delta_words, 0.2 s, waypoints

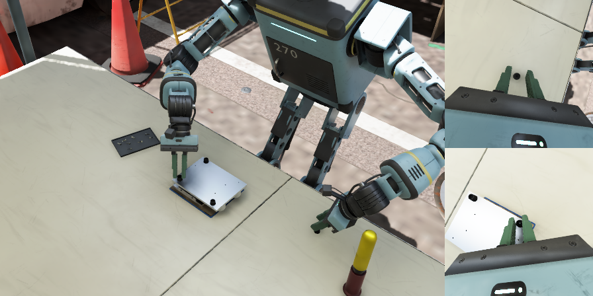R -128 1062 1062, -2 82 -57, -100 0 3, 15. L 281 1095 901, -49 82 30, 53 1 85, 31. Base. Camera 1136, 0 67 74, 100 0 0

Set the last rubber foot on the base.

R down 3 close 4 L down 10 close 1
